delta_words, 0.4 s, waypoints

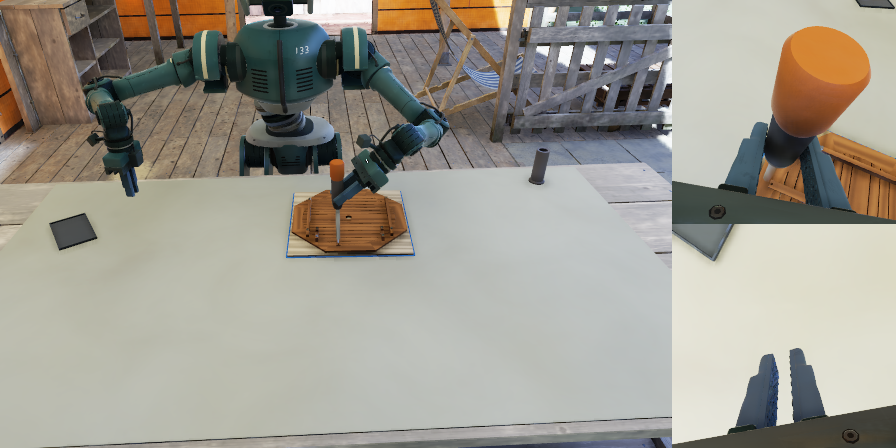R -550 673 1188, 0 100 0, 14 0 99, 12. L -4 625 1062, -78 60 -17, -22 0 98, 29. Base. Camera 793, -1 55 83, 100 1 0

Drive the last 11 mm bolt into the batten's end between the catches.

R right 0 L down 4 away 9 tipaway 0 close 29 B500500500
